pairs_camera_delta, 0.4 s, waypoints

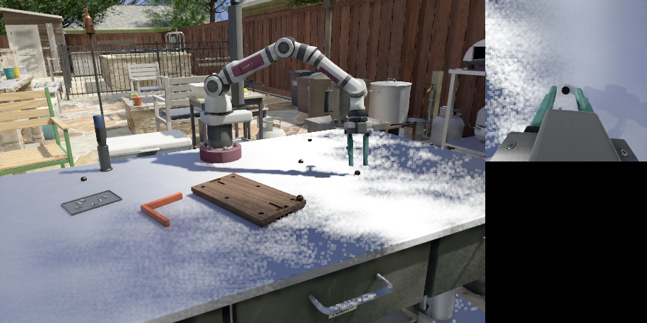R 393 3 1235, 4 100 8, -100 5 -4, 38. Camera 444, -3 -95 -31

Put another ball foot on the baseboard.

position x=+0 y=+9 z=+3 grip=-4
